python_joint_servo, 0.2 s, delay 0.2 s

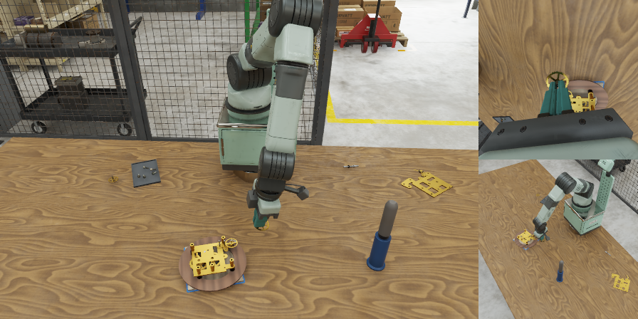R joints -28 47 -19 114 10 33 77, 389 23 107, -16 -18 -97, 94 26 -20, 4. Camera 1105 63 806, -82 -10 -57, -10 99 -3
arm.servo_j([-0.484, 0.815, -0.334, 1.993, 0.182, 0.571, 1.352])
arm.gripper.move(0.004)

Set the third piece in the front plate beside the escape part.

arm.servo_j([-0.301, 0.782, -0.322, 1.987, 0.310, 0.515, 1.354])
arm.gripper.move(0.005)
